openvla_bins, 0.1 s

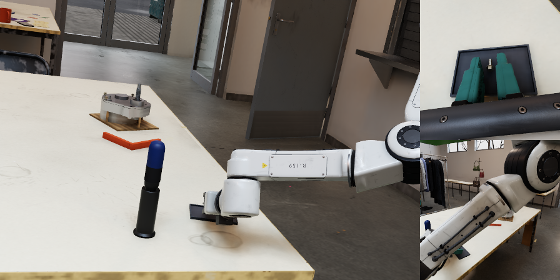R 13 162 1396, -23 19 96, 97 11 21, 21. Base. Camera 553, 17 -95 -27

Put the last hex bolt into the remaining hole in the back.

128 129 128 128 128 128 48 128 128 128
